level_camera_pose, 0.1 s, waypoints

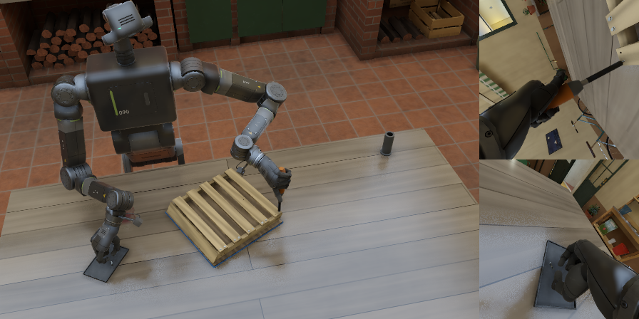R -512 1395 1007, -3 100 -4, -60 -5 -80, 2, tips 17 34 106, 18 59 108, 7 44 74, -10 40 66, -21 39 60. L 143 1211 1174, 94 32 5, -3 -8 100, 0, tips 66 -96 79, 21 -30 71, 6 -28 60, -11 -27 53, -28 -37 67. Base. Camera 1415, -3 68 73, 100 4 0
R372849502497600496440495420002t500500500i500500500m500500500r500500500l500500500 L536803543594532505497492600000t500500500i500500500m500500500r500500500l500500500 B500500500

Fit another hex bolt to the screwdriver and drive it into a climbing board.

Rt501501500m500500501 L536804544594533505497492600000t499500502i500501496m500498499r500499497l500499499
